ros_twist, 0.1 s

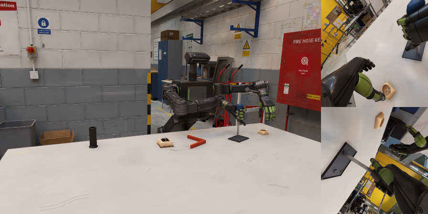R 538 65 129, 89 -37 -27, 34 93 -14, 0, tips 66 96 79, 21 37 83, 6 30 71, -11 28 68, -27 40 74. L 501 276 120, 0 1 -100, -97 26 0, 85, tips 15 3 125, 21 -97 125, 4 -97 125, -12 -98 122, -28 -97 106. Base. Camera 1661 -869 468, -92 34 -19, 34 94 1

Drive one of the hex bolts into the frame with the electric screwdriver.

right_twist: {linear: {x: -0.047, y: 0.001, z: 0.001}, angular: {x: -0.08, y: -0.04, z: -0.60}}
right_gripper: {position: 0.000}
right_thumb: {thumb_x: 0.000, thumb_y: 0.000, thumb_z: 0.000}
right_index: {index_x: 0.000, index_y: 0.000, index_z: 0.000}
right_middle: {middle_x: 0.000, middle_y: 0.000, middle_z: 0.000}
right_ring: {ring_x: 0.000, ring_y: 0.000, ring_z: 0.000}
right_little: {little_x: 0.000, little_y: 0.000, little_z: 0.000}
left_twist: {linear: {x: 0.000, y: 0.000, z: 0.000}, angular: {x: 0.00, y: 0.00, z: 0.00}}
left_gripper: {position: 0.086}
left_thumb: {thumb_x: 0.000, thumb_y: 0.000, thumb_z: 0.000}
left_index: {index_x: 0.000, index_y: 0.000, index_z: 0.000}
left_middle: {middle_x: 0.000, middle_y: 0.000, middle_z: 0.000}
left_ring: {ring_x: 0.000, ring_y: 0.000, ring_z: 0.000}
left_little: {little_x: 0.000, little_y: 0.000, little_z: 0.000}
cmd_vel: {linear: {x: 0.000, y: 0.000}, angular: {z: 0.00}}
